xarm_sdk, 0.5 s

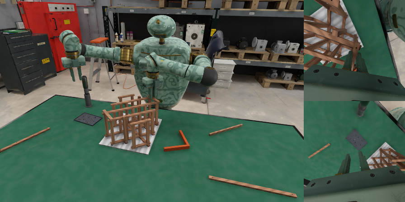R 438 -421 272, 0 0 -100, -74 67 0, 25. L 361 -1 176, 0 0 -100, -74 67 0, 13. Base. Camera 1251 193 628, -86 -19 -47, -22 97 2
right.set_servo_cartesian([438.0, -420.6, 272.5, -180.0, 0.2, -132.0])
right.set_gripper_position(197)
left.set_servo_cartesian([361.2, -1.4, 176.4, 179.9, -0.1, -132.2])
left.set_gripper_position(103)
base.move(0.0, 0.0, 0.0)

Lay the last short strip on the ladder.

right.set_servo_cartesian([438.1, -420.7, 272.3, -180.0, 0.2, -132.0])
left.set_servo_cartesian([361.4, -3.3, 176.2, 179.8, -0.1, -132.3])
left.set_gripper_position(0)
